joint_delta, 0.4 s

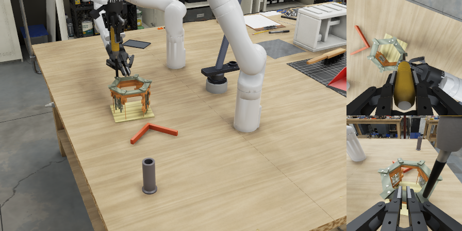R joints -41 73 -69 120 -8 16 100, 421 -49 154, -3 91 -42, 100 3 0, 8. L joints 45 31 5 62 -3 85 -58, 459 -35 317, 2 -1 -100, 29 -96 2, 30. Camera 864 1395 827, -36 -78 -51, -91 42 0

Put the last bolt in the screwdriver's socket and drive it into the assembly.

R500500500500500500500501 L496502499489496510504470
